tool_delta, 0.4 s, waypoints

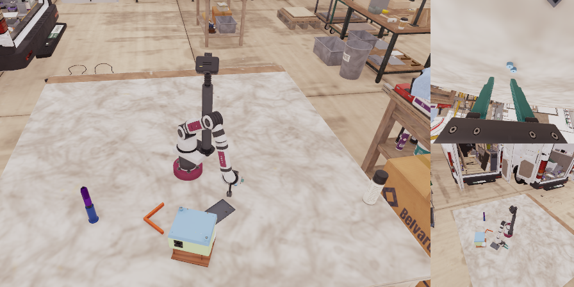R 165 1229 1225, 30 70 64, -93 5 37, 36. Camera 1292, 2 63 78, 100 -3 0

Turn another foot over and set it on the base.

R497514514493490502500
